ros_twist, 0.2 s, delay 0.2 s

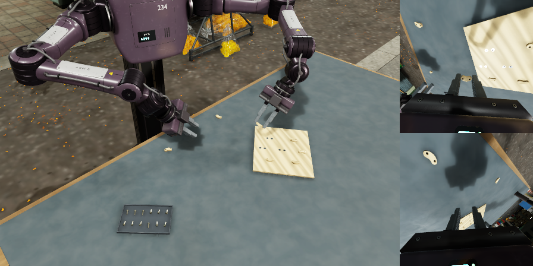R 459 5 97, 0 66 -75, -71 53 47, 27. L 522 238 97, 0 -55 -84, 80 50 -32, 26. Base. Camera 1227 -329 772, -70 33 -64, 43 90 -1

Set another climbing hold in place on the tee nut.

right_twist: {linear: {x: -0.052, y: -0.085, z: -0.043}, angular: {x: -0.75, y: -0.33, z: 0.65}}
right_gripper: {position: 0.027}
left_twist: {linear: {x: 0.006, y: 0.072, z: -0.044}, angular: {x: 0.82, y: 0.16, z: 0.51}}
left_gripper: {position: 0.023}
cmd_vel: {linear: {x: 0.000, y: 0.000}, angular: {z: 0.00}}
